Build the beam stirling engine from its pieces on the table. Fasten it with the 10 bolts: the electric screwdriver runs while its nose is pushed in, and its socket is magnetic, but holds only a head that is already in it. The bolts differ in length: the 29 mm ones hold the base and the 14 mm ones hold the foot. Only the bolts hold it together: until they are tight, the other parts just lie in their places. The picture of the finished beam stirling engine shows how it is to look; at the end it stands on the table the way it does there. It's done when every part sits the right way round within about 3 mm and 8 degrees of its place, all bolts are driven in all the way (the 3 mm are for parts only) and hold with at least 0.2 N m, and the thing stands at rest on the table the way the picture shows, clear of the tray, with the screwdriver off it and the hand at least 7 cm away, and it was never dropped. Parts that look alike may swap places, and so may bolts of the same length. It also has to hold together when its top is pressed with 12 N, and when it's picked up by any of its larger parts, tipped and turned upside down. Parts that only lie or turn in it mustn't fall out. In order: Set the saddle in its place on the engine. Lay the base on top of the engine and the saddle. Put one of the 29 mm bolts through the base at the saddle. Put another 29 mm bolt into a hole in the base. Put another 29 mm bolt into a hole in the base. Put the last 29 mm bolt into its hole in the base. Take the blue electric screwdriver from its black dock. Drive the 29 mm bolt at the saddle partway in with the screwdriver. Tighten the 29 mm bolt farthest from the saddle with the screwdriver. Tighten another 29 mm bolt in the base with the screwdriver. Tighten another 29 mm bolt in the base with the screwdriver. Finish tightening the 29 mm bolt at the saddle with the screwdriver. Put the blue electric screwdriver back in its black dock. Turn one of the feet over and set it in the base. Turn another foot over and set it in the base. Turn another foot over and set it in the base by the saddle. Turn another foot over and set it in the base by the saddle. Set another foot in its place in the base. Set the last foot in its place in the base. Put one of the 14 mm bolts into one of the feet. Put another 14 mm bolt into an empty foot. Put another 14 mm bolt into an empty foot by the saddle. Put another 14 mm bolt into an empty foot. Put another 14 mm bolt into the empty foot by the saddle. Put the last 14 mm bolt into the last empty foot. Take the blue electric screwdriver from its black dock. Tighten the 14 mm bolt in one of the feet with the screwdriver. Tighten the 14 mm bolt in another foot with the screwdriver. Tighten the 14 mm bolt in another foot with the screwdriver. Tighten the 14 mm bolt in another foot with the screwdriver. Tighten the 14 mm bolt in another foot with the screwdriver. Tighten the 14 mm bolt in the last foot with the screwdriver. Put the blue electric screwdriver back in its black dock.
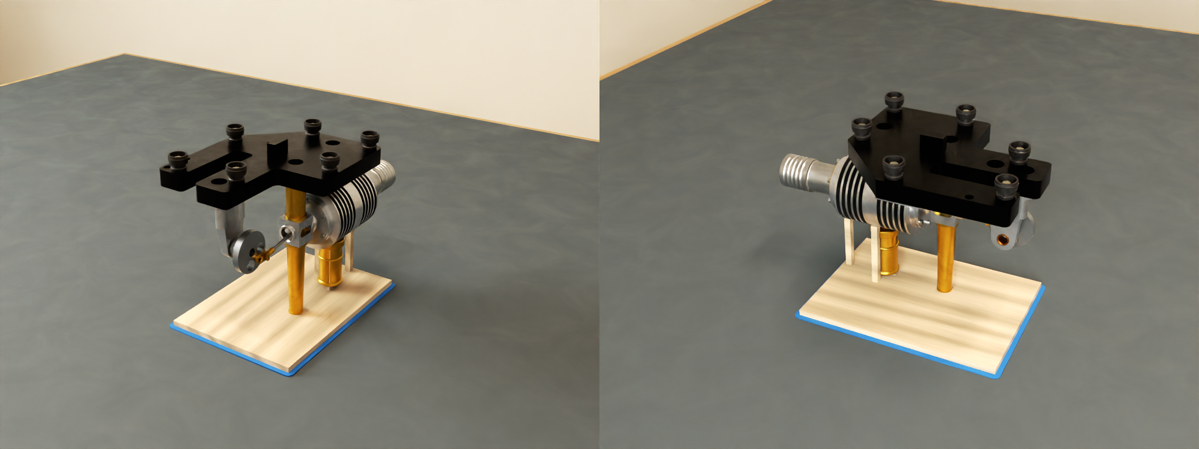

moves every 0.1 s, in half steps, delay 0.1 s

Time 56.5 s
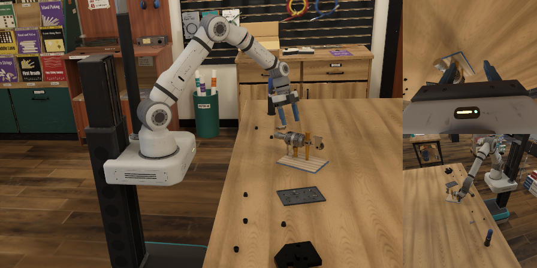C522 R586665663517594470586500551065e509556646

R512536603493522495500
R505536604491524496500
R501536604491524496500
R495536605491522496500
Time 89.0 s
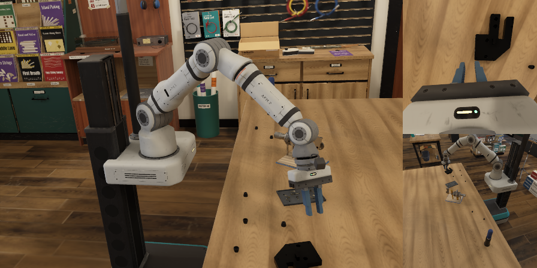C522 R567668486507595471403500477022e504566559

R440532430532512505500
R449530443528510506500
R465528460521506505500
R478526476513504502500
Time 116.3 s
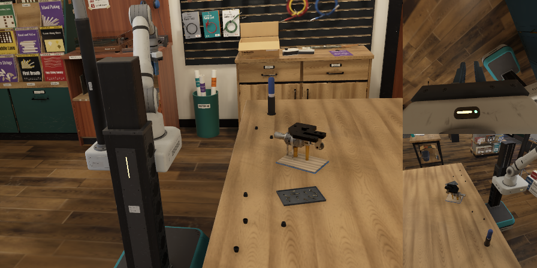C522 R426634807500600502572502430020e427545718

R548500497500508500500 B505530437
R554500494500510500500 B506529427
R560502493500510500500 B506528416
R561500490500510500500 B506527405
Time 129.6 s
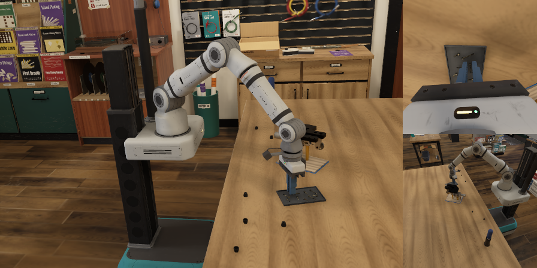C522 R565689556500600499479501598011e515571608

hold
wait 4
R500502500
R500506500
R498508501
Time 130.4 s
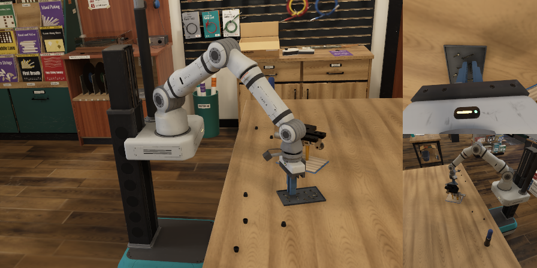C522 R565690556500600499479501598011e515572607

R497508499
R497506499
R500506500
R500508500
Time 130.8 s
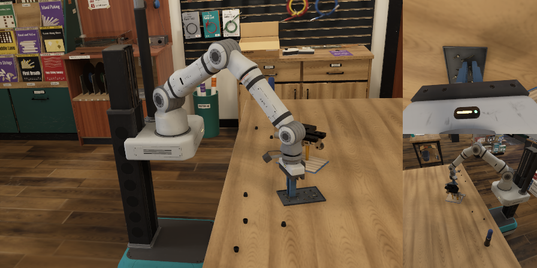C522 R565692556500600499479500598011e515573607

R500508500
hold
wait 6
R500506500500498500489
hold
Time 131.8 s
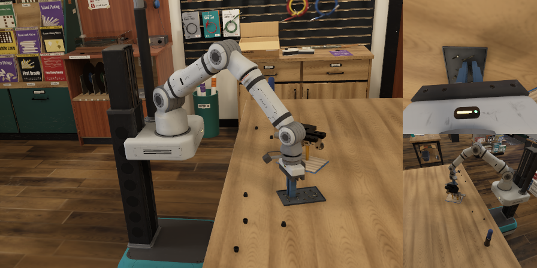C522 R565692556500600500479500598011e515573607

hold
hold
hold
hold
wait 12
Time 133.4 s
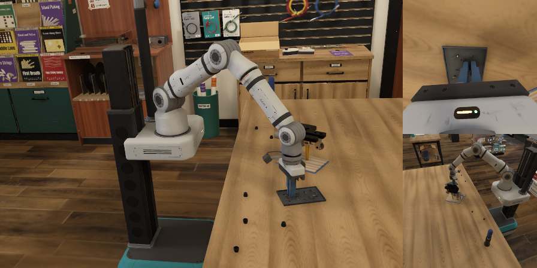C522 R565692556500600500478500597006e515573607

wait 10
R499500498
R497488499
R497470504499498503500
R499452512498492510500
R504436525493484522500
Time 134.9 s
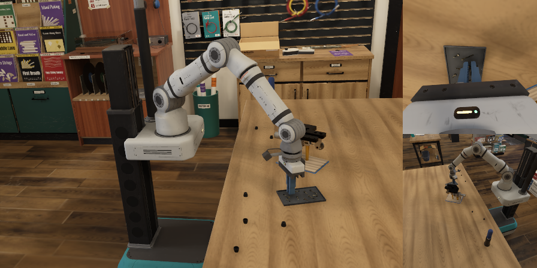C522 R564688557499600499477500597006e515571608

R505422538490474532500
R505410547485466540500
R506410554482464543500
R509416559478464544500
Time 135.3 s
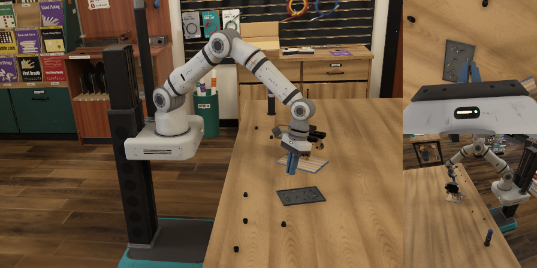C522 R565672564477597489458501591006e517565617

R512422566475464543500
R514426569473464539500
R516432573472464537500
R519438578469464535500
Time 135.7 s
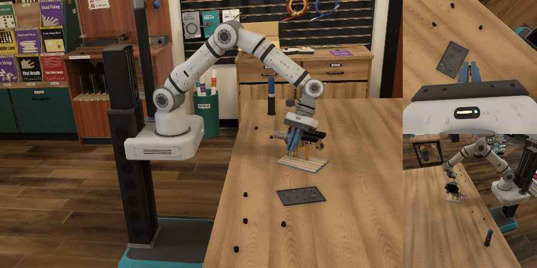C522 R568656578457583464436501577006e522560632

R523444585466464534500
R526452588464464530500
R526462588463464529500
R526472591462464527500
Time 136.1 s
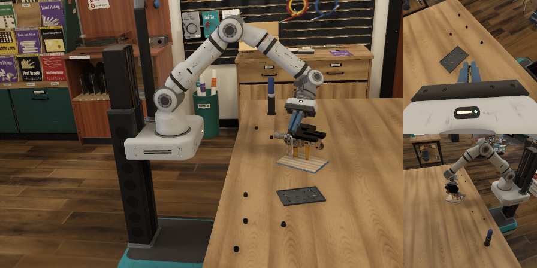C522 R573645595454560434418500558006e525557649

R530482595460466523500
R533490596458466520500
R533498591459466517500
R531504583462470513500
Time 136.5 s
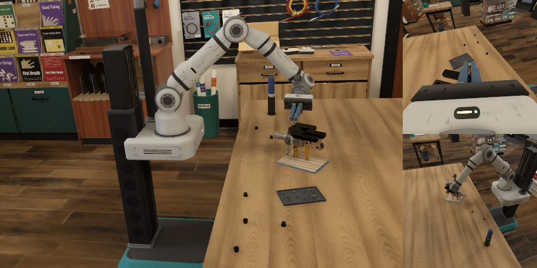C522 R579641615466531411407500536006e530560665

R527510572467474511500
R519518553476480506500
R510522531486486503500
R503522514492494502500
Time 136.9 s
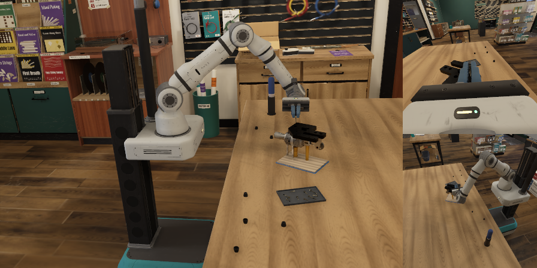C522 R584644628481509402402499519006e536567677

R500518504
R498512501
R497504499
hold
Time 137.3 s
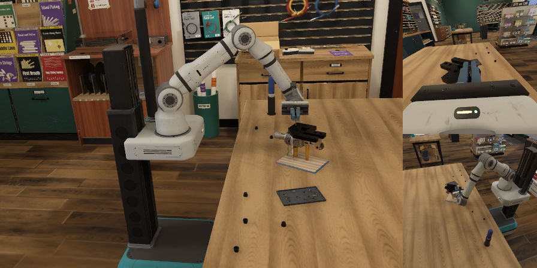C522 R584647629482507402402499518006e538570679

hold
hold
hold
hold
R500500500
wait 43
R500502500501500502500
R500506500500500504500
R500510500501500506500
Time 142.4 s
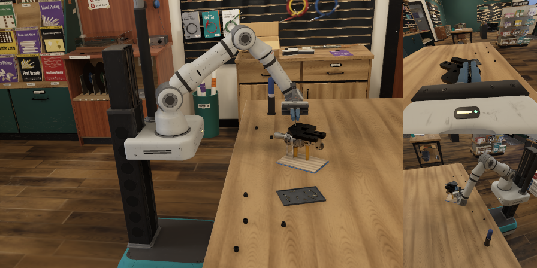C522 R584647629482507402402498518006e538570679

R501510502501500506500
hold
R498502501
hold
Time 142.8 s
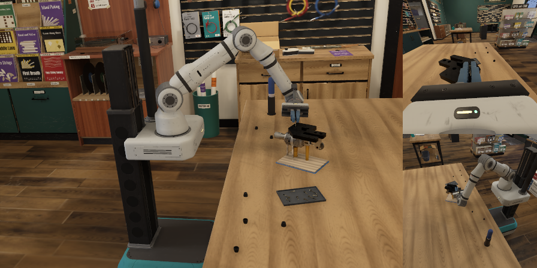C522 R584649629482507402402495518006e539572679

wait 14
R500502500
R500504500
R500504500
R500504500
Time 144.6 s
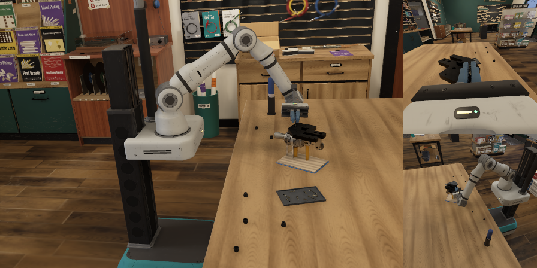C522 R584649629482507402402495518006e539572679

R500504500
R500506500
R500506500
R500506500
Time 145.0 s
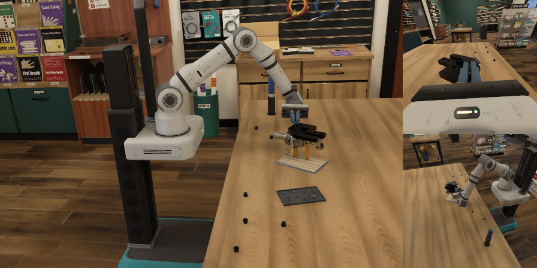C522 R584650629482507402402495518006e539573679

R500504500
R500504500
R500506500
R500506500
